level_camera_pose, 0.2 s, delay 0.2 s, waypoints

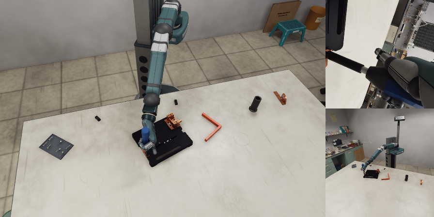R -108 913 528, -67 46 -57, 65 0 -76, 0, tips 66 96 78, 21 34 82, 4 31 72. Base. Camera 1047, 0 76 65, 100 0 0
R473728382433546443565500424000t500500500i500500500m500500500 B500500500

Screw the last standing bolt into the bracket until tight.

R473729382433545442565499424000t497500502i501501490m501503490 B500500499
